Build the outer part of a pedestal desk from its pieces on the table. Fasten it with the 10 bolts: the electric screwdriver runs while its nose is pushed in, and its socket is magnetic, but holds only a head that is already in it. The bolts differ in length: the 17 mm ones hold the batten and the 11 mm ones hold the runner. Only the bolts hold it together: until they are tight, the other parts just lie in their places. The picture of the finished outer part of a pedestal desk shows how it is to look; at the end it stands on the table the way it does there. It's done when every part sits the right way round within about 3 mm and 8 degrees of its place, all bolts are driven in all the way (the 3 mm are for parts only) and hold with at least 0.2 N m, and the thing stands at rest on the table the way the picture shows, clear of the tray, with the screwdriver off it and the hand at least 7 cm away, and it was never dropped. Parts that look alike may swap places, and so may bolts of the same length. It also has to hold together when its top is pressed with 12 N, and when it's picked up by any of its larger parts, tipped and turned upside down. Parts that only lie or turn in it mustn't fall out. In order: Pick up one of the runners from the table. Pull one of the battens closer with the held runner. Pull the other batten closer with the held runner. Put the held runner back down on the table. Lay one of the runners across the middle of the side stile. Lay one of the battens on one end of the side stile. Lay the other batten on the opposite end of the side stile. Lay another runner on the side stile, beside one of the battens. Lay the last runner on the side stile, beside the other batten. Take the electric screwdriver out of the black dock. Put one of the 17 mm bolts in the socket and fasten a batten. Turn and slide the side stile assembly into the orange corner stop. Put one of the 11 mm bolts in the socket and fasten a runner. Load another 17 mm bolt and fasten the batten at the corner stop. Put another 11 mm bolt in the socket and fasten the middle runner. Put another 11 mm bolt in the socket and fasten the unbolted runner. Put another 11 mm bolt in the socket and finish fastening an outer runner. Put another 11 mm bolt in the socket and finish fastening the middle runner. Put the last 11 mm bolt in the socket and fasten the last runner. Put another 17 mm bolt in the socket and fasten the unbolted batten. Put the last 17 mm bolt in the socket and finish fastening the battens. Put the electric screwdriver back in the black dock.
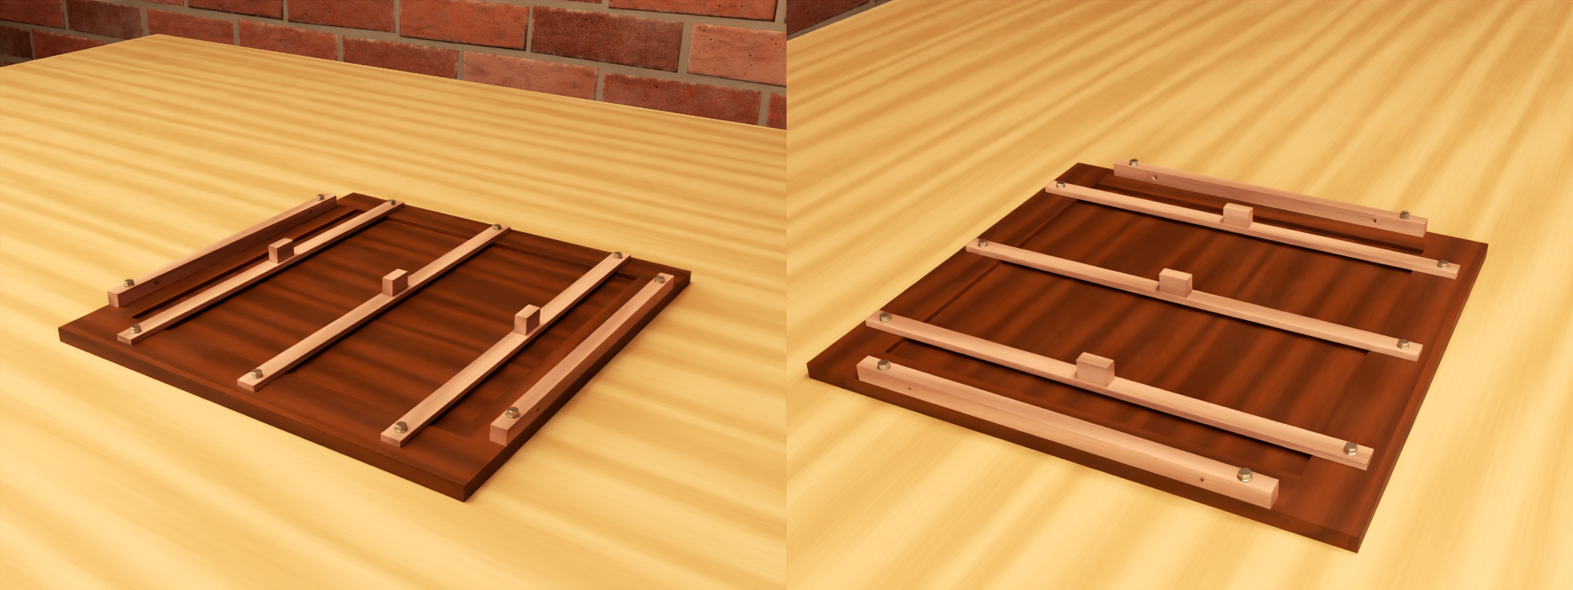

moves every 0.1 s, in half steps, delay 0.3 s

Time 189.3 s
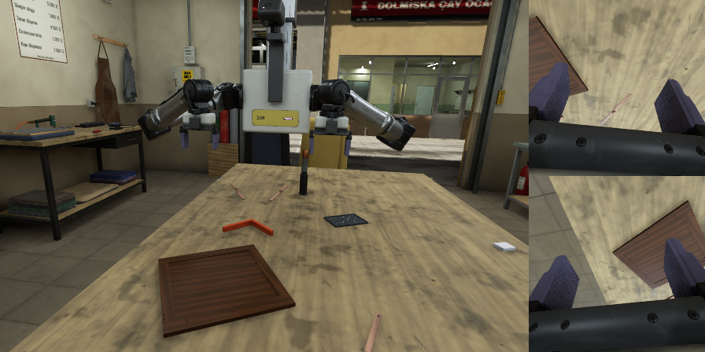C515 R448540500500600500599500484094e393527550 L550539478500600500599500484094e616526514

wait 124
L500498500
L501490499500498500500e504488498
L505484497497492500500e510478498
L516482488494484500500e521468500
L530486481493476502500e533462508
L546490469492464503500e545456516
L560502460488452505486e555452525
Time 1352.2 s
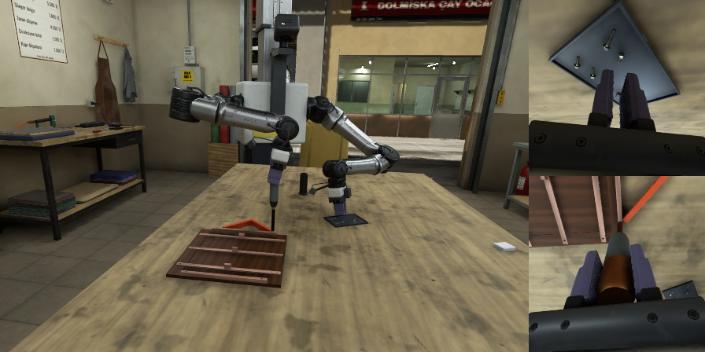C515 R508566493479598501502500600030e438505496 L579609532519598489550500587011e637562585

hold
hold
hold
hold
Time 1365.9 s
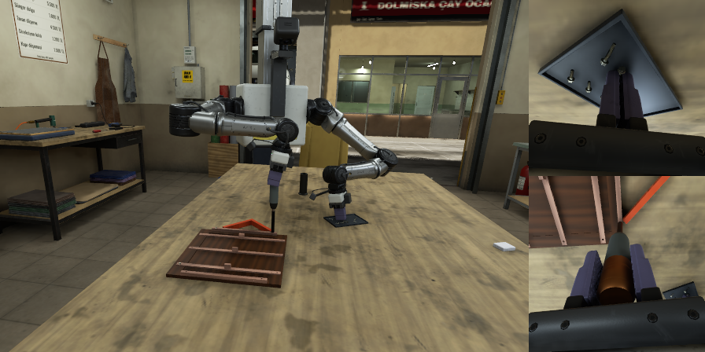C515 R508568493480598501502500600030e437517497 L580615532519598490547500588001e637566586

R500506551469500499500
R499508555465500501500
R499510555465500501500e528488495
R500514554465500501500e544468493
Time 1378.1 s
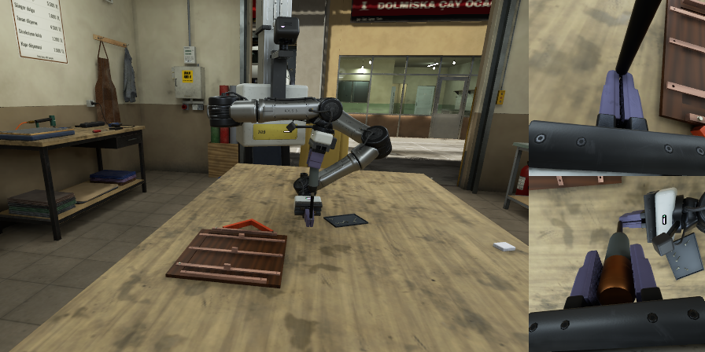C515 R540551488480598501502499600030e469509496 L542601489500540408400500500001e609537539

hold
hold
hold
L500500500500500500514
L500500500500500500510
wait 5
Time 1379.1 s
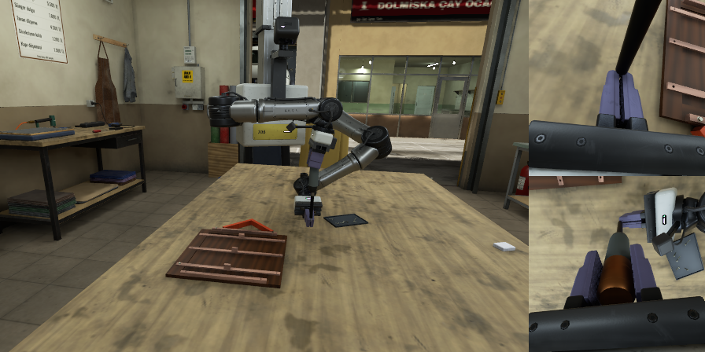C515 R540551488480598501502500600030e469509496 L542601489500540408400500500008e609537539

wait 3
L500500503
L501502514
L501504520
R496494499 L501502511
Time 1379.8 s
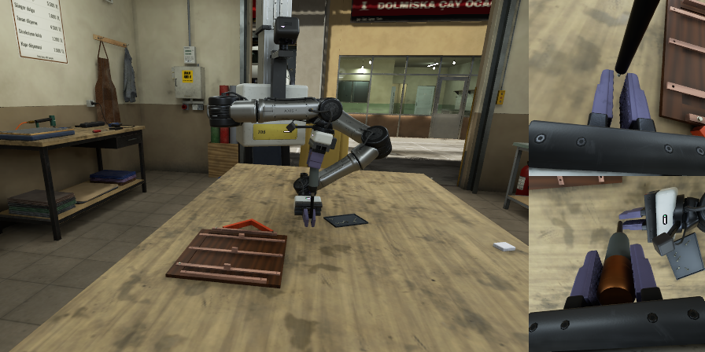C515 R540551488480598501502500600030e469510496 L542601489500540408400500500011e609537539

R486492498e487482499 L501498501502498504500
R470490492e470468498 L506494502502494510500e509500505
R451492486e454458497 L515490510504490517500
R432494483e436462497 L527478508504484525500
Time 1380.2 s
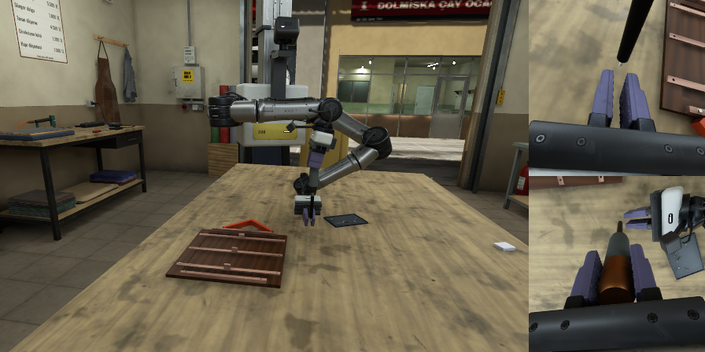C515 R540550488480598501502500600030e467508496 L542602492500540408400500500011e610538539

R417502480 L541472496508480534500
R408504477 L554462475511474542500
R402506475 L561456458511470547500
R401508473e409502510 L568450451512466553500
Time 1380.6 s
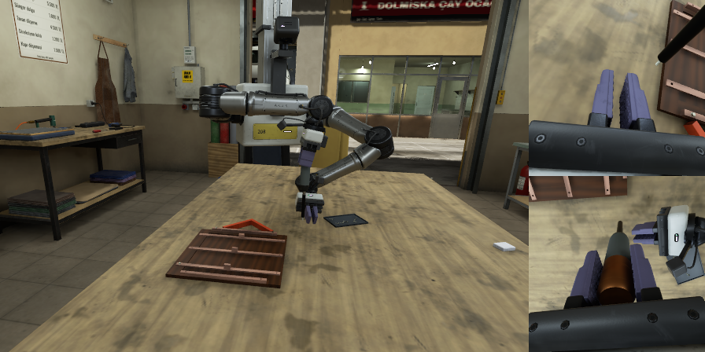C515 R528550485480598500502500600030e455502495 L546599493502543410401486491011e617537543

R398508474 L572448452512462556500
R398506474 L574448453513456557500
R396506475 L573452457514452560500e537480530
R398508474 L569456462512448562500
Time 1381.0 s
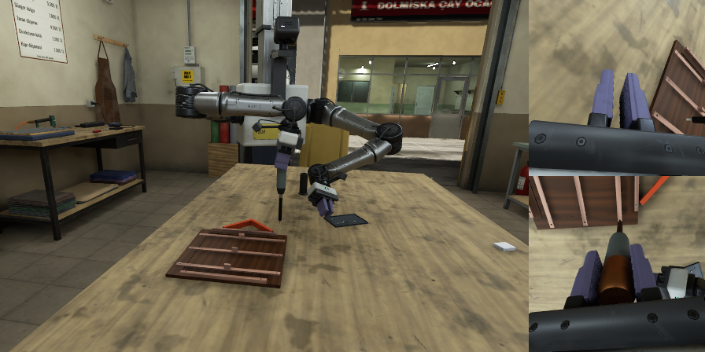C515 R508551480480598500502500600030e435503497 L559589485505551414417455468011e629533551

R398508474e420502530 L569462470511444560500
R399508475 L565468480511440560500
R398508476 L562476488511438557500
R398508476 L556484494509436556500
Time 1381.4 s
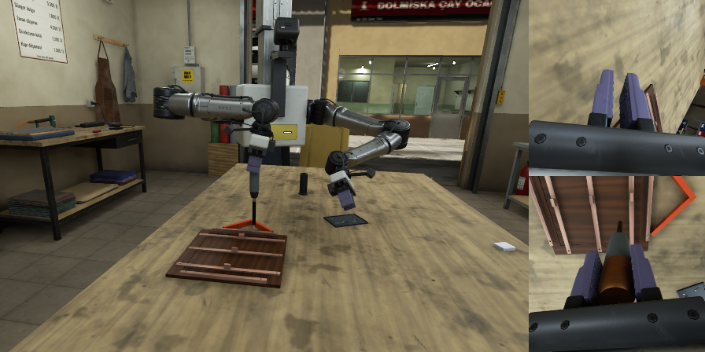C515 R487553475480598501502500600030e417505503 L574580477509562422459431440011e636531557

R399508475e436504539 L551492503508434555500e512510519
R405508475 L546500514507432552500
R414510477 L541504523507430549500
R431514484 L534514530507428546500
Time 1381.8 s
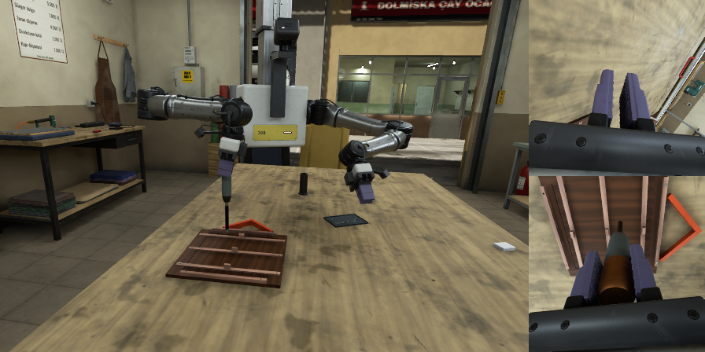C515 R466555470480598501502500600030e402506511 L586575475513572432519431430011e639533562

R450514490 L529520539506426545500
R468512493 L526528549504426541500
R486508495 L522534557504424538500e510528531
L515542564504424535500
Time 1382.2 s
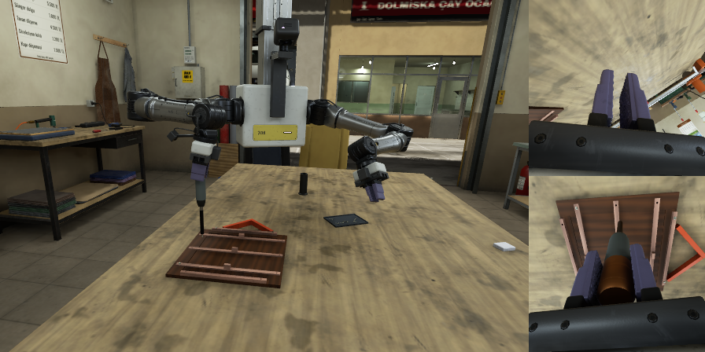C515 R449558466480598501502500600030e394508517 L594577480518581444572451451011e641538566

L511546572503424532500
L506550580503424530500
L501554584502426525500
L497556585501430523500
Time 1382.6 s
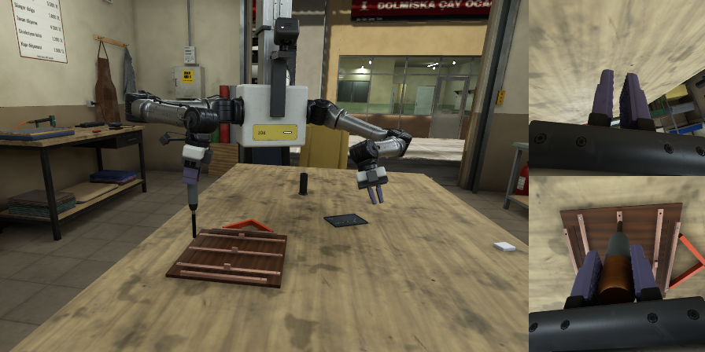C515 R446560465480598501502500600030e393509517 L598584492521588457597475497011e643545574

L494556583500434518500e503534545
L492556581500438516500
L490554574501446514500
L491548559501456511500
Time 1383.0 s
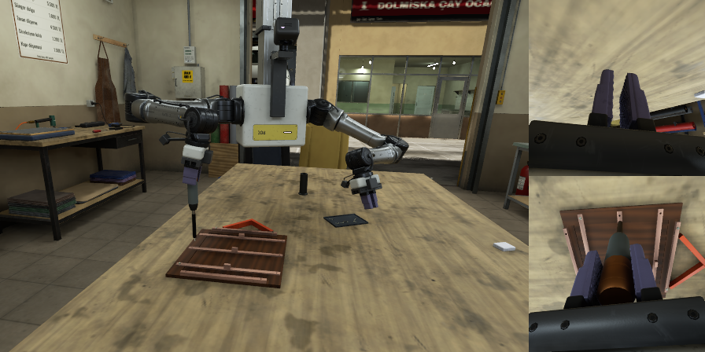C515 R446560465480598501502500600030e393509517 L598595509524592470588492546011e644553583

L494536543500468506500
L497526524500480503500
L498518511500488503500
hold
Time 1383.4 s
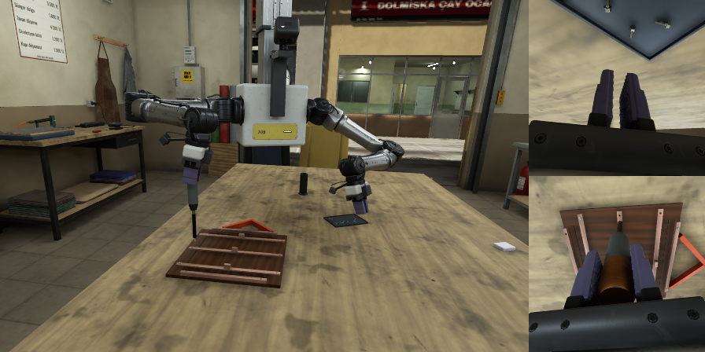C515 R446560465480598501502500600030e393508517 L596606523525595479566499575011e644559590

hold
L500500500
hold
hold
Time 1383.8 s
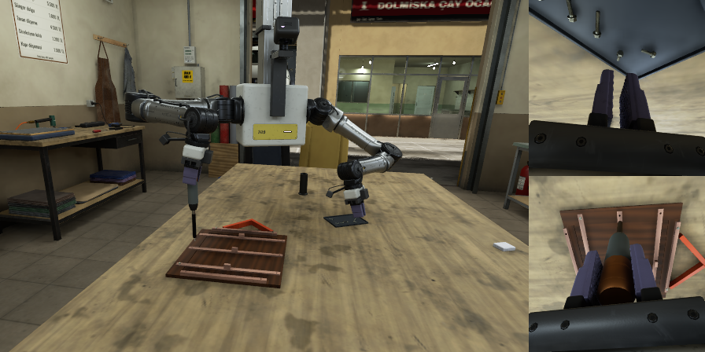C515 R446560465480598501502500600030e393508517 L596609526525595481561500580011e643560592

hold
hold
hold
hold
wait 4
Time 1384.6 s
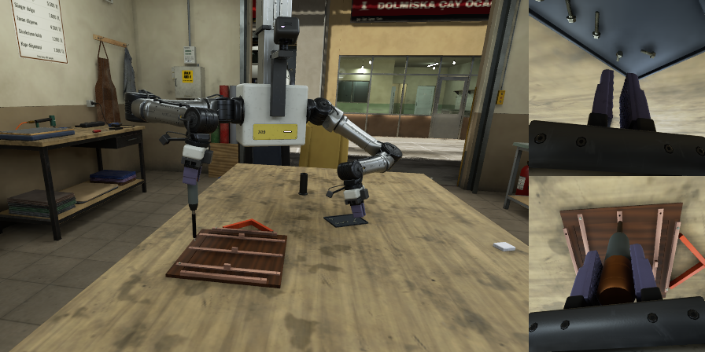C515 R446560465480598501502500600030e393508517 L596609526525595481561500579011e643560592

hold
hold
hold
hold
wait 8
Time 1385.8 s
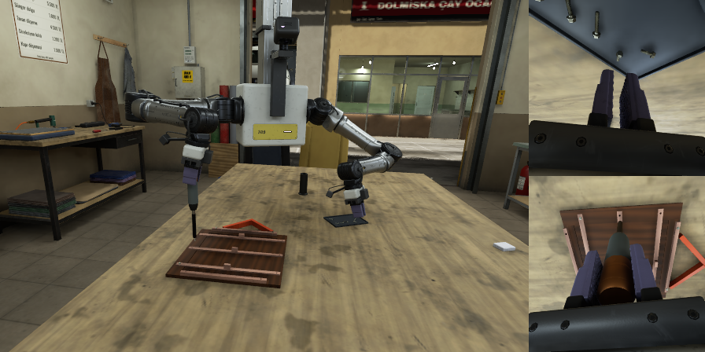C515 R446560465480598501502500600030e393508517 L596609526525595481561500579011e643560592

R497502500
R497504500
R496508499
R496508499
R494508500
R494506500
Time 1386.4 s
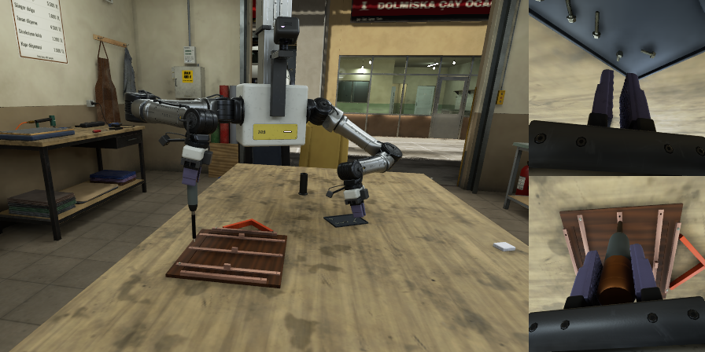C515 R446561465480598501502500600030e393509517 L596609526525595481561500579011e643560592

R496506499
R496508499
R496508499
R494508500
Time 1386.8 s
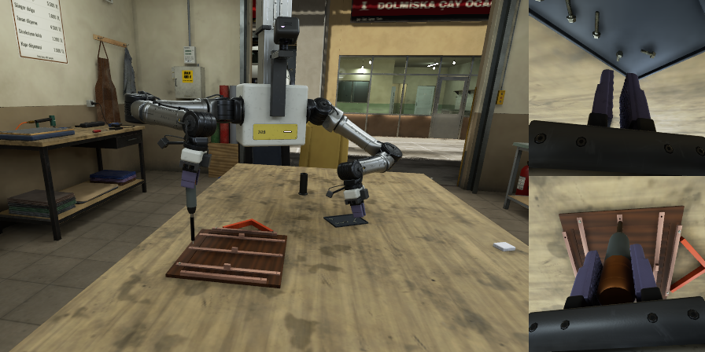C515 R445563465480598501502500600030e392510518 L596609526525595481561500579011e643560592

R497506500
R499506499
R500506500
R500508500
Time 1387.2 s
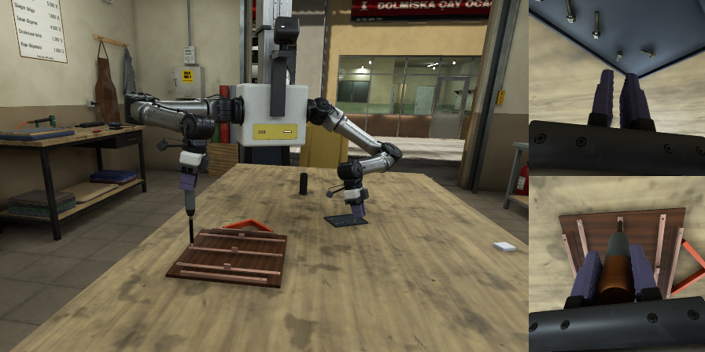C515 R444565465480598501502500600030e392510518 L596609526525595481561500579011e643560592

R500508500
R499506499
R499506499
R501506499
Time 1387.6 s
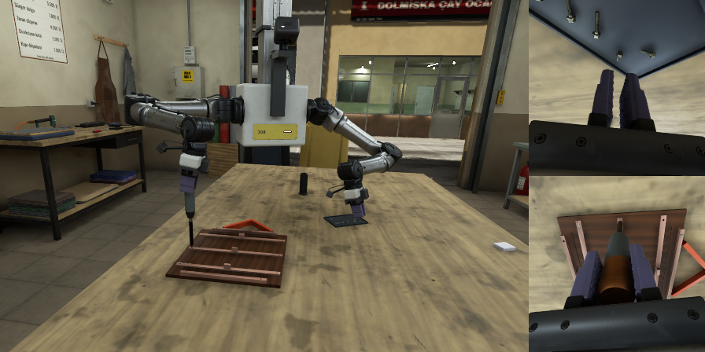C515 R444567465480598501502500600030e392511518 L596609526525595481561500579011e643560592

R500498500
hold
hold
hold
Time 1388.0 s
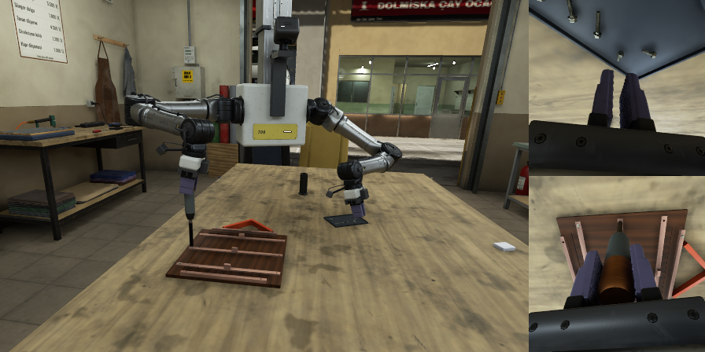C515 R444567465480598501502499600030e392511518 L596609526525595481561500579011e643560592

hold
hold
hold
hold
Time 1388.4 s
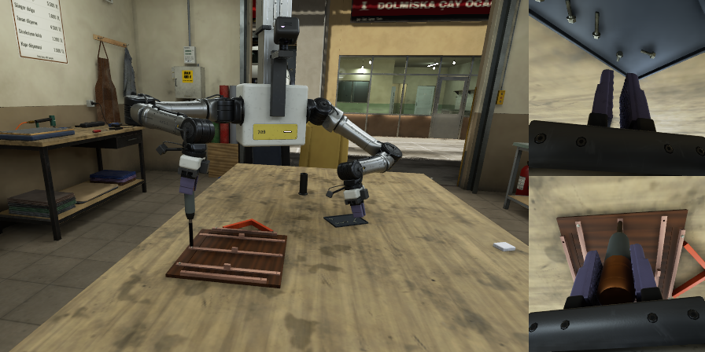C515 R444567465480598501502500600030e392511518 L596609526525595481561500579011e643560592

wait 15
R501500499
R501502499
R506504500
R507504501
R501502501
R492502503
R494500500
